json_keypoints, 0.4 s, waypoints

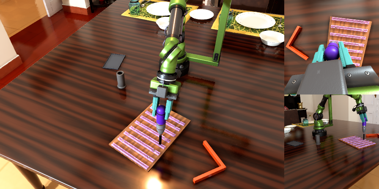R 522 120 195, 37 1 -93, 5 -100 1, 35. Camera 1064 321 819, -66 -33 -68, -41 91 -4
{"arm": {"points": [477.0, 119.4, 306.6, 520.5, 147.6, 194.9, 523.1, 92.5, 195.7]}}

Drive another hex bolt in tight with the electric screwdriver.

{"arm": {"points": [485.4, 117.0, 308.7, 526.7, 128.5, 196.2, 527.6, 108.5, 196.3]}}
